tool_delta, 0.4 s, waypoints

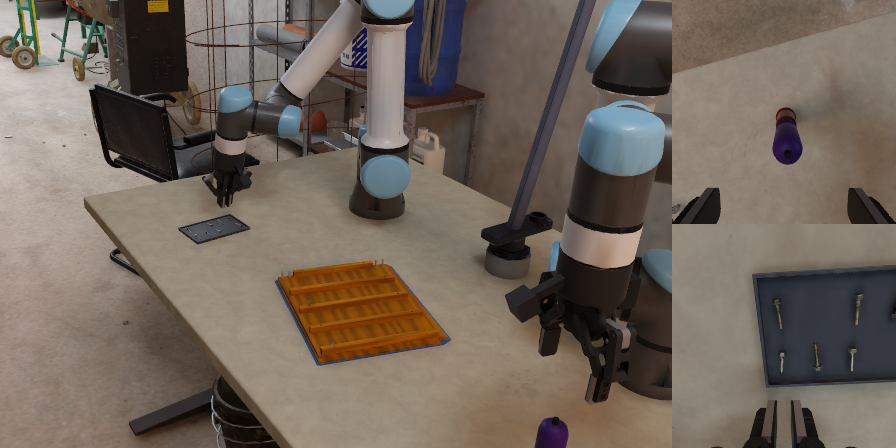R -251 730 1684, -13 97 19, -82 0 -58, 10. L 288 491 679, 0 100 0, -32 0 95, 85. Camera 1547, 2 43 90, 100 -4 0

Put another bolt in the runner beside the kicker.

R539500516500453500500 L500500500500500500500
